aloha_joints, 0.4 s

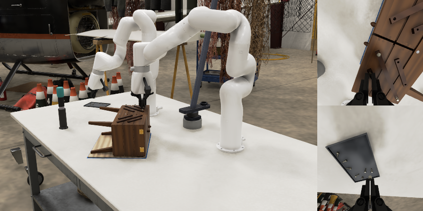R joints -26 -4 -40 157 -8 8 15, 239 -694 82, 15 -28 -95, 95 29 7, 2. L joints 74 -6 -18 131 -2 55 -50, 299 -19 184, 0 0 -100, 95 -30 1, 6. Camera 1191 1366 635, -56 -78 -27, -81 58 -2
[1.286, -0.108, -0.309, 2.289, -0.043, 0.953, -0.871, 0.07, -0.451, -0.075, -0.697, 2.734, -0.136, 0.145, 0.260, 0.02]

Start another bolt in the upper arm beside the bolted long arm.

[1.334, -0.145, -0.350, 2.333, -0.062, 0.946, -1.774, 0.00, -0.452, -0.075, -0.697, 2.735, -0.139, 0.143, 0.261, 0.00]
